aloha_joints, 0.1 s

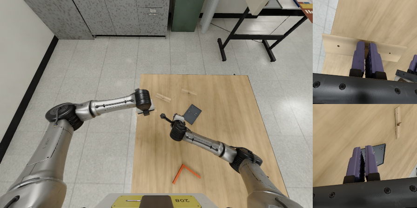R joints 18 32 -66 113 -12 -82 1, 409 -135 883, 66 -12 -74, 68 -32 66, 6. L joints 57 27 -84 106 59 -89 -87, 426 63 962, 0 0 -100, 26 -97 0, 7. Torso joints 489. Base. Head 0 69. Camera 216 0 1612, 37 0 -93, 0 -100 0
[0.989, 0.468, -1.469, 1.853, 1.025, -1.551, -1.520, 0.07, 0.315, 0.561, -1.157, 1.980, -0.215, -1.434, 0.021, 0.06, 0.489, 0.000, 0.000, 0.000, 0.000, 1.196]

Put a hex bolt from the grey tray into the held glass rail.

[0.989, 0.468, -1.470, 1.853, 1.024, -1.551, -1.520, 0.00, 0.218, 0.483, -1.134, 2.009, -0.523, -1.364, 0.296, 0.04, 0.489, 0.000, 0.000, 0.000, 0.001, 1.196]
